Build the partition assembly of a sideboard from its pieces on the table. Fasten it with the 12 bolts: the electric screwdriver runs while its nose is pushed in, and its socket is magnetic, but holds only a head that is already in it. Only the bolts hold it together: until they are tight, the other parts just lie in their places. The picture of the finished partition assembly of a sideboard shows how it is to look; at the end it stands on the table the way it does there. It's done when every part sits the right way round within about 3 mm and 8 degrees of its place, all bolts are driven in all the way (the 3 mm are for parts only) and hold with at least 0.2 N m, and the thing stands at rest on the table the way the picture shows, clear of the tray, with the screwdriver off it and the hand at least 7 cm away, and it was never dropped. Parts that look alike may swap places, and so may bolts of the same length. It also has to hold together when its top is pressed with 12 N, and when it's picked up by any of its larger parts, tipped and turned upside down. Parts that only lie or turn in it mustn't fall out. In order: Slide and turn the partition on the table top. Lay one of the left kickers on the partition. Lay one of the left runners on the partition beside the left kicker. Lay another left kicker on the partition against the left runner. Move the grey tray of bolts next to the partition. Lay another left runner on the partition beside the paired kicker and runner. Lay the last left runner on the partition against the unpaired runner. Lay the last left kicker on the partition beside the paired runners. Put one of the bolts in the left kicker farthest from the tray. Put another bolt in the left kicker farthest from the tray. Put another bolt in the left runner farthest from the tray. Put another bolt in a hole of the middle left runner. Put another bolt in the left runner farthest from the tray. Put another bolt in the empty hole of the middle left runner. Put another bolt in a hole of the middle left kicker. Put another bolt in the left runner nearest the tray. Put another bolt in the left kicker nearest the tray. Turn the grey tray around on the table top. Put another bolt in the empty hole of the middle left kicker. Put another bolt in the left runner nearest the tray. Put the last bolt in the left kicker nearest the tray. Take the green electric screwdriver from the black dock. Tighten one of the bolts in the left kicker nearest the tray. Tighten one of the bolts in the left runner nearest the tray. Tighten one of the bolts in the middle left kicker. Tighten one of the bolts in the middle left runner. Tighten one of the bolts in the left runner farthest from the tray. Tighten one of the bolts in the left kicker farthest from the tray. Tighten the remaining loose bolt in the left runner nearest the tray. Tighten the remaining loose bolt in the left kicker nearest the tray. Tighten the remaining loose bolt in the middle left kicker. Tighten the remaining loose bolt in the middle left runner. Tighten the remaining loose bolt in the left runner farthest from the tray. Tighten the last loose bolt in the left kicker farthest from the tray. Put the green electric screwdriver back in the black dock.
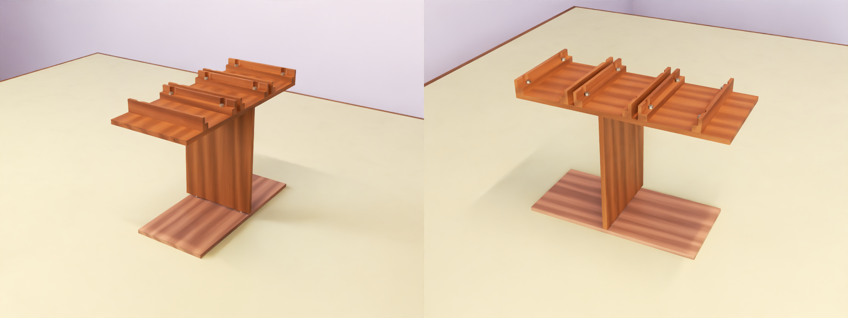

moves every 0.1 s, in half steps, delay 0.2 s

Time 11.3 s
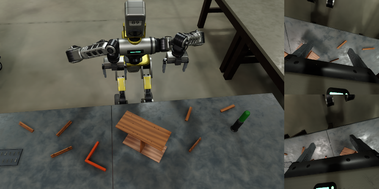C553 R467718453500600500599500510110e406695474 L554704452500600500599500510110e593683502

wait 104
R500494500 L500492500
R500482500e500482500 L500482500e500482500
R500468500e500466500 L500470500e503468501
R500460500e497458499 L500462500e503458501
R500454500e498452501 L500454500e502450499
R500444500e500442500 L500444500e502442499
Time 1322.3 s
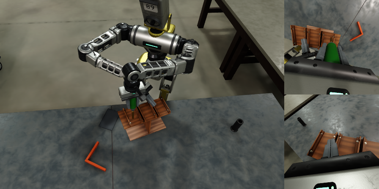C553 R523726403565553446436500423000e427684467 L497696382502600494406500466033e556658417

R416504471501498502500e466520536 L547504549
R417504468 L515500561
R419502469500496500500 L491496570
R419502467 L477494573
R432508472500498500500 L475500560
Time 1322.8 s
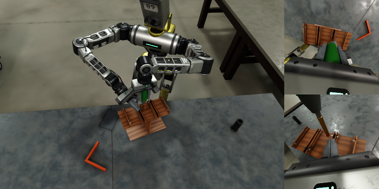C553 R500725395566554447437500422000e418681477 L508696395502600494406500466033e576655414

R452512478500498500500 L480500542
R476516487 L489498525
R493520494
R501520497
R499516498
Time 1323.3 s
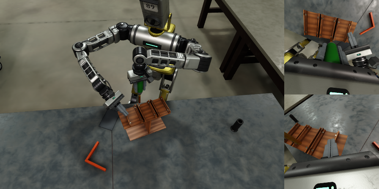C553 R487728389567554449439500421000e415691481 L504696407502600494406500466033e573653415

R500514500
R500516500
hold
hold
hold
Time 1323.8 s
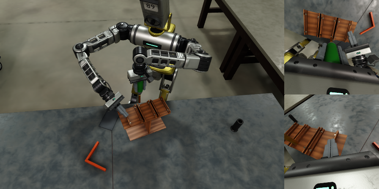C553 R487729388567552448439500421000e415693480 L504695408502600494406500466033e573653415

hold
hold
hold
hold
hold
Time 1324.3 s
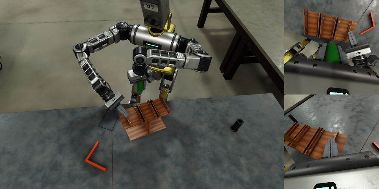C553 R487729388567552447439500421000e415693480 L504696407502600494406500466033e573653415

hold
hold
hold
hold
hold
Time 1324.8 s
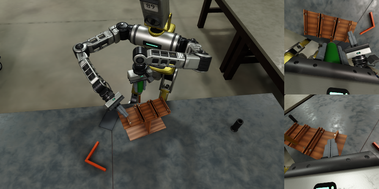C553 R487729388567552447439500421000e415694480 L504696407502600494406500466033e573653415

hold
hold
hold
hold
hold
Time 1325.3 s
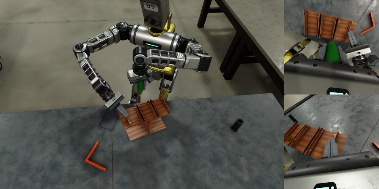C553 R487729388567552447439500421000e415694480 L504696407502600494406500466033e573653415

hold
hold
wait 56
L499500498
L499506498
L499514498
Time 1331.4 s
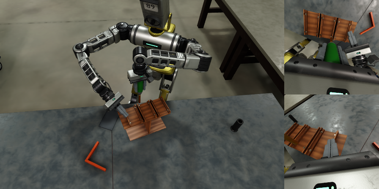C553 R487729388567552447439500421000e415693480 L504696407502600494406500466033e573653415

L500518500
L500516500
L499512498
L499508498
L499506498
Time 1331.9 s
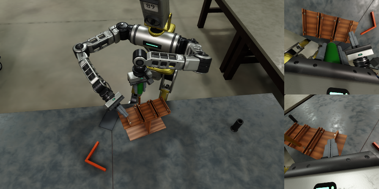C553 R487729388567552447439500421000e415694480 L504699408502600494406500466033e574654415

L499504498
L501504497
L501504497
L499504498
hold
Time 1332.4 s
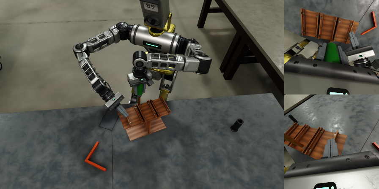C553 R487729388567552447439500421000e415693480 L504701407502600494406500466033e574655414

L500502500
hold
hold
hold
hold
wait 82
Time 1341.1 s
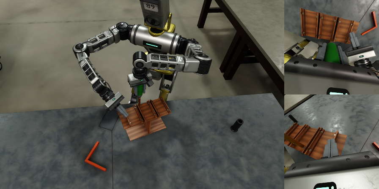C553 R487729388567552447439500421000e415694480 L504702407502600494406500466033e574656414

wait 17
L500500500
L498502501
L497504499
L496504497
L496504497
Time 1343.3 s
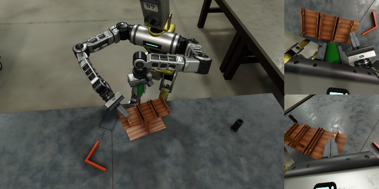C553 R487729388567552447439500421000e415694480 L504702407502600494406500466033e574656414

L497506499
L500506500
L501506502
hold
L500508500
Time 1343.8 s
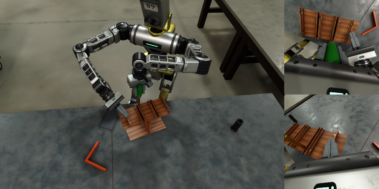C553 R487729388567552447439500421000e415693480 L503703407502600494406500466033e573656414

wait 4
L500508500
hold
hold
L499508498
hold
hold
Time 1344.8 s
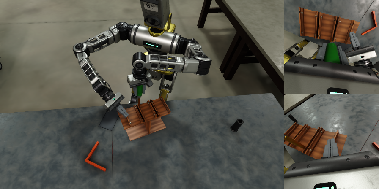C553 R487729388567552447439500421000e415694480 L503704408502600494406499466033e574656414

L500510500
hold
hold
L499506498
L499508498
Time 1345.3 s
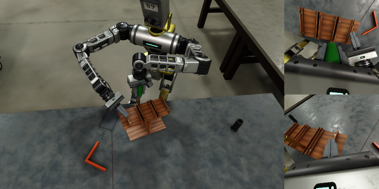C553 R487729388567552447439500421000e415694480 L503704408502600494406500466033e574657414

hold
hold
L500510500
hold
L501510497
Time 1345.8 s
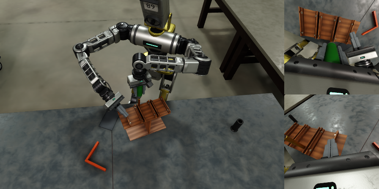C553 R487729388567552447439500421000e415694480 L503704408502600494406500466033e573657414

hold
hold
hold
hold
hold
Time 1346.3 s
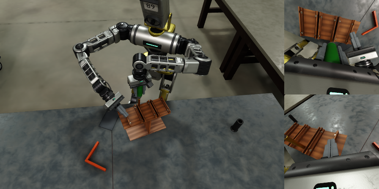C553 R487729389567552447439500421000e415694480 L503705408502600494406500466033e574657414

hold
hold
hold
hold
hold
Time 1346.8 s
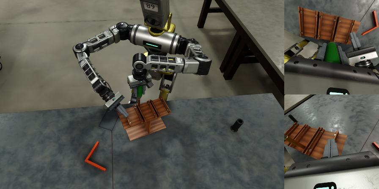C553 R487729389567552447439500421000e415694480 L503705408502600494406500466033e574657414

hold
hold
hold
hold
hold
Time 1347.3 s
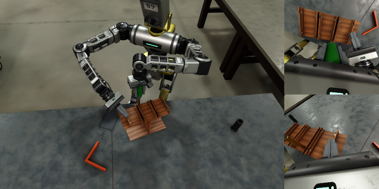C553 R487729389567552447439500421000e415694480 L503705408502600494406500466033e574657414

hold
hold
hold
hold
hold
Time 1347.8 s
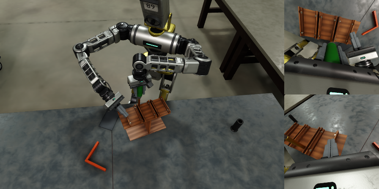C553 R487729389567552447439500421000e415694480 L503705408502600494406500466033e574657414

hold
L499508498
L498510496
hold
hold
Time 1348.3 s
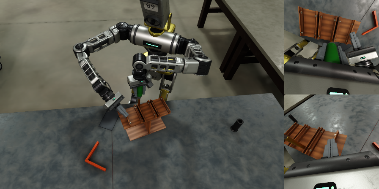C553 R487729389567552447439500421000e415694480 L503705408502600494406500466033e574657414

L501510497
hold
hold
hold
L501510497
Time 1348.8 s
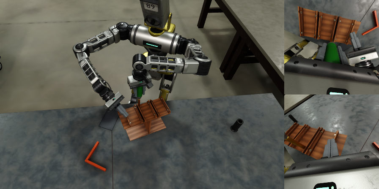C553 R487729389567552447439500421000e415694480 L503705408502600495406500466033e574657413

hold
L501510497
hold
L499512498
hold
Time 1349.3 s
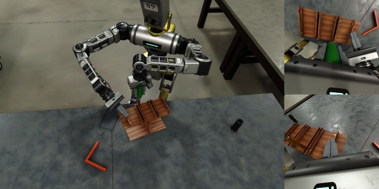C553 R487729389567552447439500421000e415694480 L503705408502600495406500466033e574657413

hold
hold
hold
hold
L499510498
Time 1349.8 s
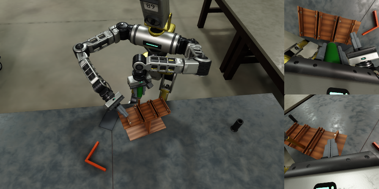C553 R487729389567552447439500421000e415694480 L503706408502600494406500466033e574658413

hold
hold
L499510498
L499512498
hold
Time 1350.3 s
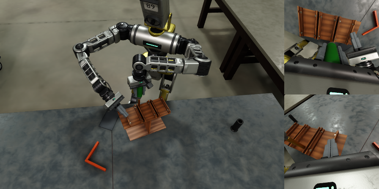C553 R487729389567552447439500421000e415694480 L503706408502600494406500466033e574658413

hold
hold
hold
L499512498
hold
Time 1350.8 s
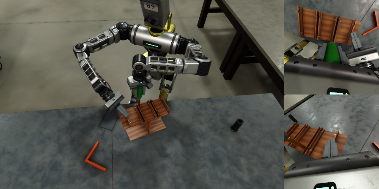C553 R487729389567552447439500421000e415694480 L503706408502600494406500466033e574658413

hold
hold
hold
hold
hold
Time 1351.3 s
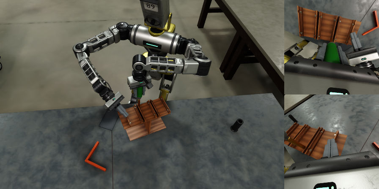C553 R487729389567552447439500421000e415694480 L503706408502600494406500466033e574658413

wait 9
L499504498
L498492501
L497476499
L497458499
R500516504 L507448501
L520458506
L542474514
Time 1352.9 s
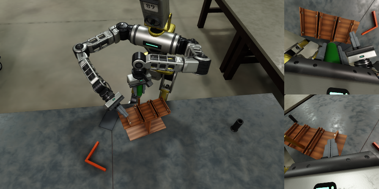C553 R487729388567552447439500421000e415694480 L503701408502600495406500466033e573656414

L559490523
L558498524
L541500516
L521500508
hold
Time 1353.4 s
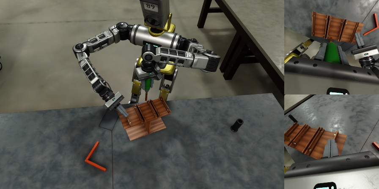C553 R487729389567552447439500421000e415693481 L514695412502600494406500466033e584653415

hold
hold
hold
hold
hold
